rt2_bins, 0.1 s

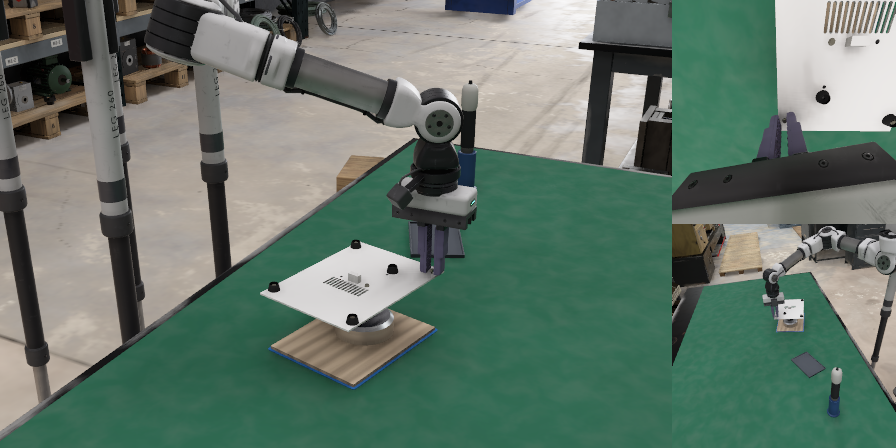R 750 -184 113, 1 0 -100, -100 -1 -1, 10. Base. Camera 1153 -1236 670, -43 81 -40, 88 47 -1

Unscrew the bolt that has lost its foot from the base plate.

0 128 128 128 128 128 128 255 128 128 128
